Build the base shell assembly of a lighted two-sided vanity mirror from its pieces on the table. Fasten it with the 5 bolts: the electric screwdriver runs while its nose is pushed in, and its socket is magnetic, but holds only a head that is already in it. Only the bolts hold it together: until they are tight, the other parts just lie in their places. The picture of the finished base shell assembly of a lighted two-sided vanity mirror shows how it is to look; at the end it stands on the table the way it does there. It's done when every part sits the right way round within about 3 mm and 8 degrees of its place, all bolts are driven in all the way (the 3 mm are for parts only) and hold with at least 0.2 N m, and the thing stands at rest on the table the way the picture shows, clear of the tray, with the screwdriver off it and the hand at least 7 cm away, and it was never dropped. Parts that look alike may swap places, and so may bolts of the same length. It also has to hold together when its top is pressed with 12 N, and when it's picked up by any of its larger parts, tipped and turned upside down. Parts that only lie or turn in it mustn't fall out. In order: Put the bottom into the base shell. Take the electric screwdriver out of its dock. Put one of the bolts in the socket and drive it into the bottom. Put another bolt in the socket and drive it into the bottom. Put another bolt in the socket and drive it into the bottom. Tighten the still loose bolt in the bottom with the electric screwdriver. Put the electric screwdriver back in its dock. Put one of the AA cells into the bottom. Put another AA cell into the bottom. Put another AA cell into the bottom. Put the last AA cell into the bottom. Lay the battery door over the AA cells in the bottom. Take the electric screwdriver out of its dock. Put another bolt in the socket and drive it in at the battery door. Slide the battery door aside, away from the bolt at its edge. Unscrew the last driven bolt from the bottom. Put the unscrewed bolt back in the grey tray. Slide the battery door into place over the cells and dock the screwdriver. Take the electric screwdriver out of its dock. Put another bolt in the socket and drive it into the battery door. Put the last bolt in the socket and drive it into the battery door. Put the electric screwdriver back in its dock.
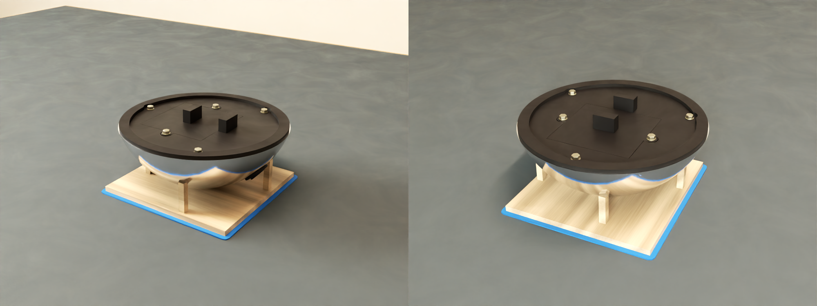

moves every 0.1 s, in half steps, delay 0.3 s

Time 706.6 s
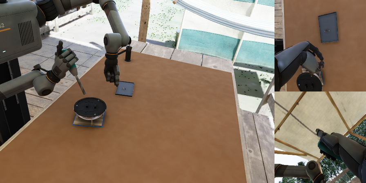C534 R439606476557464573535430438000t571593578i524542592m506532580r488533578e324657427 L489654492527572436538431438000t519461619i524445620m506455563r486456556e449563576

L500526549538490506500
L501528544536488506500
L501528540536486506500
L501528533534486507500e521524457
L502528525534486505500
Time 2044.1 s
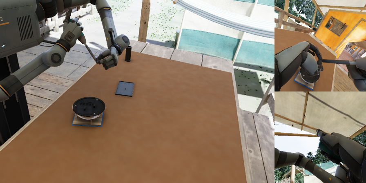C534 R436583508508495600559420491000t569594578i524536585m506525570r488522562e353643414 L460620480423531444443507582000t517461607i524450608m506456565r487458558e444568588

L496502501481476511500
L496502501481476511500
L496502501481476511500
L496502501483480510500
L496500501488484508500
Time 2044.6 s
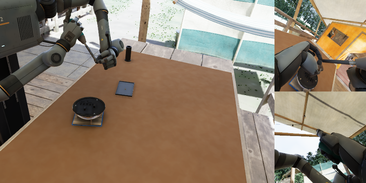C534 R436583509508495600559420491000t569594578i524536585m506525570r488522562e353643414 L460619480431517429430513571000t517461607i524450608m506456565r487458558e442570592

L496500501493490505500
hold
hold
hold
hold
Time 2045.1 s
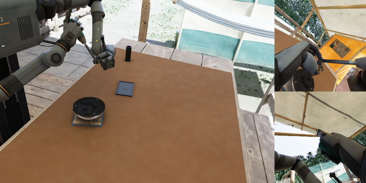C534 R436583508508495600559420491000t569594578i524536585m506525570r488522562e353643414 L460619480443502418419515556000t517461607i524450608m506456565r487458558e440573594

hold
L497498499498498501500
L497500499495494504500
L498500501491490505500
L498500501486484509500
L496500501483480510500e506510494
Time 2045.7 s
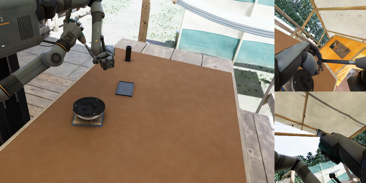C534 R436583508508495600559420491000t569594578i524536585m506525570r488522562e353643414 L460619479444501417418515555000t517461607i524450608m506456565r487458558e440573594

L496502501481476511500
L496500499481474511500
L496502499481476513500
L496502501483480510500
L498500501486484507500
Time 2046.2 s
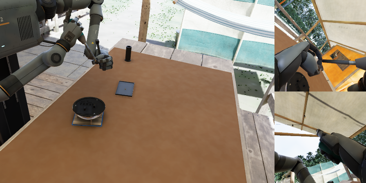C534 R436583508508495600559420491000t569594578i524536585m506525570r488522562e353643414 L460619479460484410409515538000t517460607i524450608m506456565r487458558e441576593

L498500501491488505500
L498500501497494503500
hold
hold
hold
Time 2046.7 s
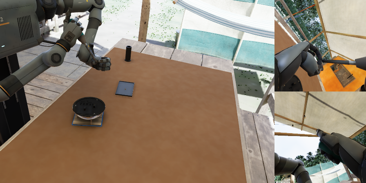C534 R436583508508495600559420491000t569594578i524536585m506525570r488522562e353643414 L461619479476470408403511522000t517460607i524450608m506456565r487458558e443582591

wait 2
L499500498t502499500i500502499m500500501r500500501
L501502497t501499500i500501499m500500502r500500502
L504504499t501500500m500500503r500501502
L506506498m500500503r500501502
L505506496m500500503r500501502
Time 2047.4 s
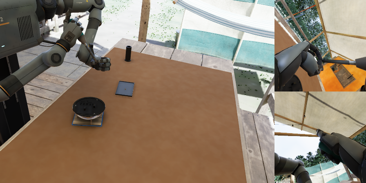C534 R436583508508495600559420491000t569594578i524536585m506525570r488522562e353643414 L461619479476470408403511522000t517461607i524450609m506456565r487458558e443582591

L503504497m500500503r500500502
L504504499i500501500r500500502
L506506498m500500502r500500502
L515504499
L522500501i500500499
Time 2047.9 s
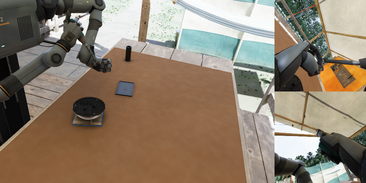C534 R436583508508494600559420491000t569594578i524536585m506525570r488522562e353643414 L462620478476470408403511522000t518461607i524449608m506456570r487459562e444583590

L524496502r500500501
L523492505
L523488505m500500501
L521488505
hold
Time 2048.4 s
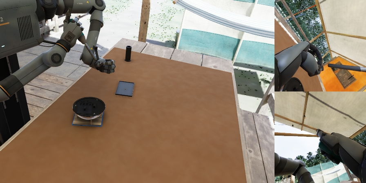C534 R436583508508494600559420491000t569594578i524536585m506525570r488522562e353643414 L467621479476470408403511522000t518461607i524449608m506456571r487459564e445584589

L503498501500498500500
hold
hold
hold
hold
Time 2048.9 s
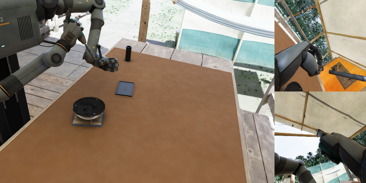C534 R436583508508494600559420491000t569594578i524536585m506525570r488522562e353643414 L470619479477470407403511521000t518461607i524449608m506456572r487459564e444582590

Lt499500500
hold
hold
hold
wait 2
Lt501500500
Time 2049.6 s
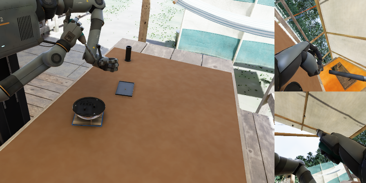C534 R436583508508494600559420491000t569594578i524536585m506525570r488522562e353643414 L470619479477470407403511521000t517461607i524449608m506456572r487459564e444582590

hold
hold
hold
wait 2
L500500500500502500500t500499500i500501500
L501498497502506499500t500497499i500503499m500500498r500500499
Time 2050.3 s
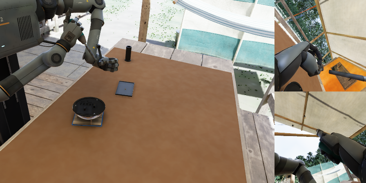C534 R436583508508494600559420491000t569594578i524536585m506525570r488522562e353643414 L470619479477470407403511521000t518461607i524449608m506456572r487459564e444582590

L501498496505510496500m500500497r500500497
L501498496509514495500m500500497
L502498495513518493500i500503498m500500497r500500497
L504496492514524491500t501497498m500500497r500500497
L503496490516528490500m500500497
L500498489518528491500t501497499m500500497r500499498
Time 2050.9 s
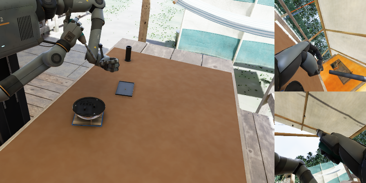C534 R436583508508494600559420491000t569594578i524536585m506525570r488522562e353643414 L470619479470474408405512528000t517461607i524450609m506456570r487459562e444581590

L500498489519528489500
L500496489519528489500e511482483
L500496489517530490500
L500496487517530490500
L500498487519530489500
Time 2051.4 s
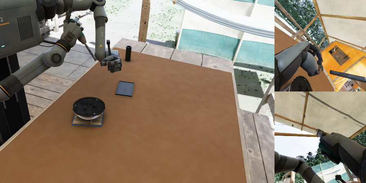C534 R436583508508494600559420491000t569594578i524536585m506525570r488522562e353643414 L470619477446491416416514553000t517460607i524450608m506456565r487458558e445578588

L498496488519528489500
L497496486519528489500
L495496487517528490500
L495496487519530489500
L495498487519530489500
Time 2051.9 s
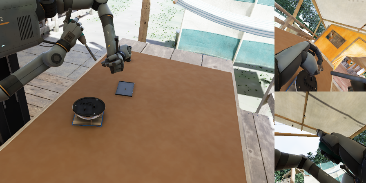C534 R436583508508494600559420491000t569594578i524536585m506525570r488522562e353643414 L470619474425511434435509575000t517460607i524450608m506456565r487458558e449574582

L493498486519528489500
L491496486519528489500
L492496488517526490500
L493496487516524490500
L494496489514522493500
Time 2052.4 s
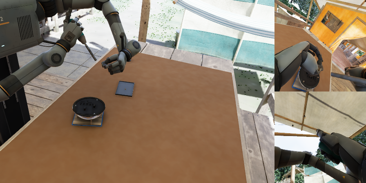C534 R436583508508494600559420491000t569594578i524536585m506525570r488522562e353643414 L468619471412530463461498592000t517460607i524450608m506456565r487458558e455569569

L493494492513520493500
L494496494511516494500
L492494496509512495500e501484478
L491494499505508496500
hold
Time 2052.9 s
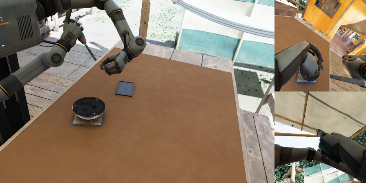C534 R436583508508494600559420491000t569594578i524536585m506525570r488522562e353643414 L466619470409539485478488597000t517460607i524450608m506456565r487458558e458566561

L498498501
hold
hold
hold
hold
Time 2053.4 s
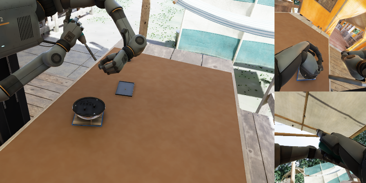C534 R436583508508494600559420491000t569594578i524536585m506525570r488522562e353643414 L465618470410542492484484597000t517460607i524450608m506456565r487458558e458564558

Li500503499
hold
hold
Lt501497498
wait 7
L499500503
L496506512
L493512522
L491514529
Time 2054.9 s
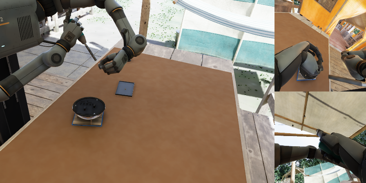C534 R436583508508494600559420491000t569594578i524536585m506525570r488522562e353643414 L465618470410542492484484597000t517460607i524450609m506456565r487458558e458564558

L492514531
L492510524
L492504518500502500500
L491500516
L492500513
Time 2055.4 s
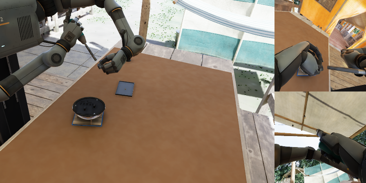C534 R436583508508494600559420491000t569594578i524536585m506525570r488522562e353643414 L463621476410542492484484597000t517460607i524450609m506456565r487458558e457564562

L494500508
hold
L500498500
L500498500
hold
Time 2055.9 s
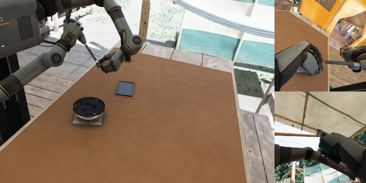C534 R436583508508494600559420491000t569594578i524536585m506525570r488522562e353643414 L461621479410542493485484598000t517460607i524450609m506456565r487458558e456564565

hold
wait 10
L498498501504500505500
L497498503508500510500
L497498503510500509500
L494496502508500510500
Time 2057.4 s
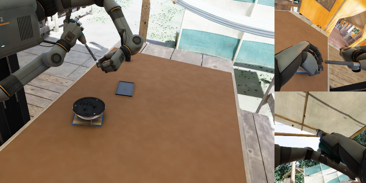C534 R436583508508494600559420491000t569594578i524536585m506525570r488522562e353643414 L461621479409542493485484598000t517460607i524450609m506456565r487458558e456564566

hold
L497498503
Lt502496498
hold
L498498501
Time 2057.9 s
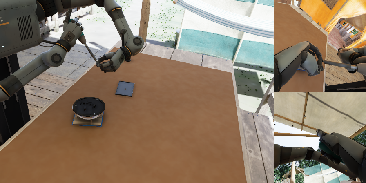C534 R436583508508494600559420491000t569594578i524536585m506525570r488522562e353643414 L461620480406535495486477596000t517460607i524450609m506456565r487458558e456564564

hold
L498498501
L498498501
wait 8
L498500501
L496500499502498499500
L496500499501498497500
L496498501499498492500
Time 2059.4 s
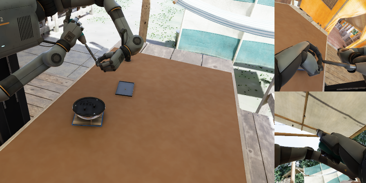C534 R436583508508495600559420491000t569594578i524536585m506525570r488522562e353643414 L460620480406535495487477596000t517460607i524450609m506456565r487458558e456563565

L498498501498496488500
L498498501497494486500
L501496502498492482500
L501494502497492480500
L501494502496492478500
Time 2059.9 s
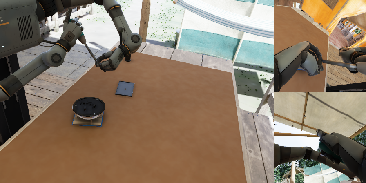C534 R436583508508495600559420491000t569594578i524536585m506525570r488522562e353643414 L460620480409541493482478596000t517460607i524450609m506456565r487458558e455562567

L501496502498494484500
L501498502499496490500
L500498500
hold
hold
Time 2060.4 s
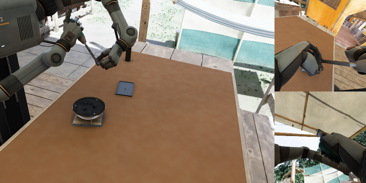C534 R436583508508495600559420491000t569594578i524536585m506525570r488522562e353643414 L460620480418556486473484595000t517460607i524450609m506456565r487458558e451558574

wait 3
L498498501498498501500
L499498503495492504500
L499498503491488505500
L499500503486482509500
L499500503483478510500
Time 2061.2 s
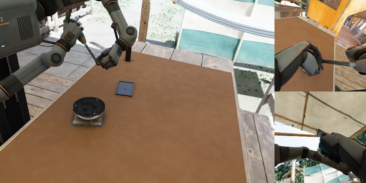C534 R436583508508495600559420491000t569594578i524536585m506525570r488522562e353643414 L460620480418556485472485595000t517460607i524450609m506456565r487458558e451558575

L497500503479476512500
L497500503479476512500
L498500505481476511500
L499500503483480510500
L496500501488486508500
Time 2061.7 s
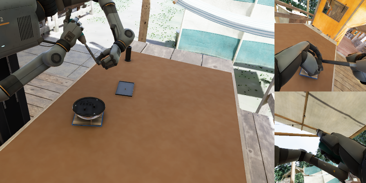C534 R436583508508495600559420491000t569594578i524536585m506525570r488522562e353643414 L460620480419546464457495590000t517460607i524450609m506456565r487458558e447562582

L498500501491490505500
hold
hold
hold
hold
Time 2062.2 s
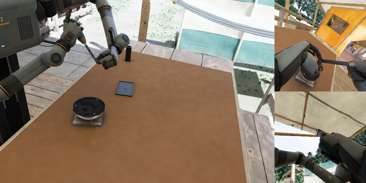C534 R436583508508495600559420491000t569594578i524536585m506525570r488522562e353643414 L460620480423533445443503582000t517460607i524450609m506456565r487458558e444566588

hold
L498500501498498501500
L498500501495494504500
L498500501491488505500
L497500503488484508500
L497500503483480510500
L496500501481476511500e491508512
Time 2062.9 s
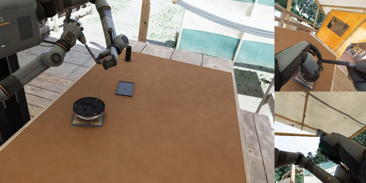C534 R436583508508495600559420491000t569594578i524536585m506525570r488522562e353643414 L460619480424531443441504581000t517460607i524450609m506456565r487458558e444566588

L496502501481476511500
L496502501481476511500
L496502501483478510500
L496502501486484509500
L496500501491490505500
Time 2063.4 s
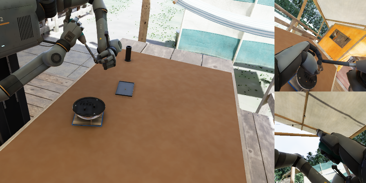C534 R436583508508495600559420491000t569594578i524536585m506525570r488522562e353643414 L460619479434514426427509567000t517460607i524450609m506456565r487458558e441569592

hold
L497498499498498501500
hold
hold
hold
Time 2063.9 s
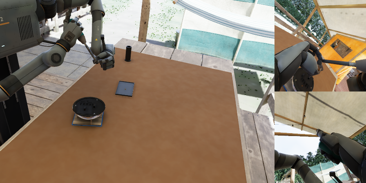C534 R436583508508495600559420491000t569594578i524536585m506525570r488522562e353643414 L460619479444502417418511556000t517460607i524450609m506456565r487458558e440571593

hold
L500500500497496503500
L498500501491490505500
L496500501486484507500
L496500501483480510500
L496500501481476513500
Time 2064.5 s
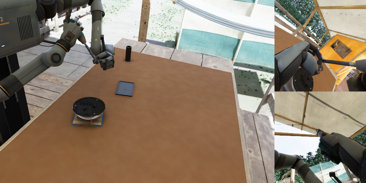C534 R436583508508495600559420491000t569594578i524536585m506525570r488522562e353643414 L460619479446499416416511554000t517460607i524450609m506456565r487458558e441572593

L496502501481476511500
L496502499481476511500
L496502499483478510500
L496500499486482509500t503497498
L498500501492488507500
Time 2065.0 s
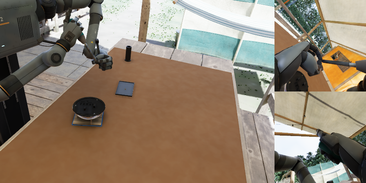C534 R436583508508495600559420491000t569594578i524536585m506525570r488522562e353643414 L460619479462482409407510537000t517460607i524450609m506456565r487458558e442576592

L498500501495494504500
hold
hold
hold
hold
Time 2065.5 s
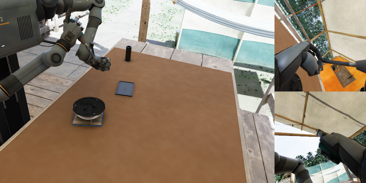C534 R436583508508495600559420491000t569594578i524536585m506525570r488522562e353643414 L461619479477470407403507522000t517460607i524450609m506456565r487458558e444580590

hold
Lt502498499i500502499m500500501
L500500500t502499499i500501499m500500502r500500501
Lm500500503r500500502
L501502497t501499499m500500503r500501503
L503502497t501500500m500500503r500501503
L504504499
L504506499m500500502r500500502
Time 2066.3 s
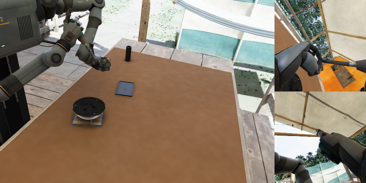C534 R436583508508495600559420491000t569594578i524536585m506525570r488522562e353643414 L461619479477470408403507522000t517460607i524450609m506456567r487458559e444580590

L503506497i500500499
L503506497m500500502
L505506496r500500501
L512504498i500501500
L521502499
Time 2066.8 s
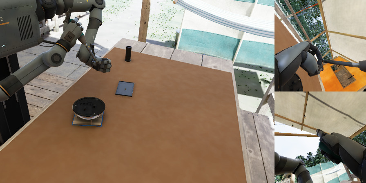C534 R436583508508495600559420491000t569594578i524536585m506525570r488522562e353643414 L462620478477470408403507522000t517461607i524450609m506456570r487459563e444582589

L524498502e506494494
L523494505
L524490506
L523488505r500501501
L515492505
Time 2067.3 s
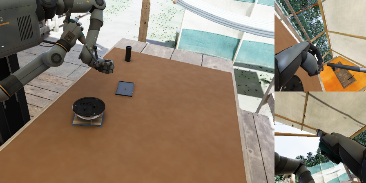C534 R436583508508494600559420491000t569594578i524536585m506525570r488522562e354644414 L467621478477470408403507522000t518461607i524449609m506456572r487459564e445581588

L505496502
hold
hold
hold
hold
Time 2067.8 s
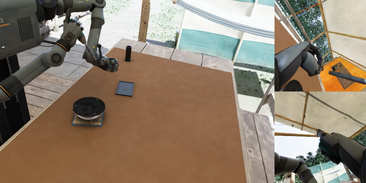C534 R436583508508494600559420491000t569594578i524536585m506525570r488522562e354644414 L471619479477470408403507522000t518461607i524449609m506456572r487460564e445580588

Lm500500501
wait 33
Lt499500500
hold
hold
Lt500499500
hold
hold
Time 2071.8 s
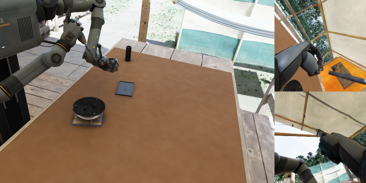C534 R436583508508494600559420491000t569594578i524536585m506525570r488522562e354644414 L471619479477470408403507522000t517461607i524450609m506456573r487460564e445580588

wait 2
R499496490501500504500 L501502502502506499500
R500494477505502509500 L502504506504512499500
R500496460507504513500 L507508513508518497500
R501498442507504514500 L507512521509522497500
R503504425510506516500 L511520530515526495500
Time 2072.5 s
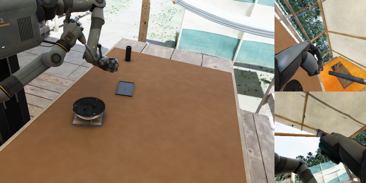C534 R436583508508494599560421490000t569594578i524536585m506525570r488522562e353644414 L471619479475470408403507524000t517460607i524449609m506456573r487460564e445580589

R505508413512506517500 L513526538519528493500
R506510409510506517500 L514530544525526493500
R506512404510504517500 L515532548529524492500
R506514402510504517500 L517536553531518491500
R505516401510506517500 L520538555533514490500
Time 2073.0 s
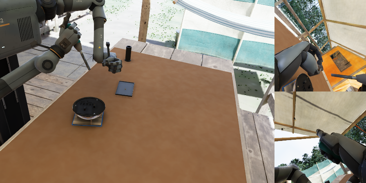C534 R438583490514486598570432480000t569594578i524536585m506525570r488522562e342644409 L472624486455482413411506545000t517460607i524449609m506456573r487460564e443578591

R506516402512506515500 L521538554535508492500
R506516404512506515500 L521538552537504491500
R508516404510504517500 L522538550536500489500
R509518401510504517500 L521536546536496489500
R507520402510506517500 L522536543535492492500
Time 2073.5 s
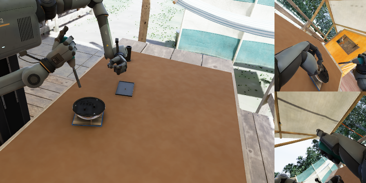C534 R440588463522478595579447470000t569594578i524536585m506525570r488522562e328637399 L476635500441511420419496559000t517460607i524450609m506456573r487460564e440573594

R507522406510506517500 L521536541535488492500
R506520417510506516500 L520534539535486492500
R504516428509504514500 L519532536535484490500
R504516441509504514500 L520532533533482490500
R502514453508504512500 L519532529531482491500
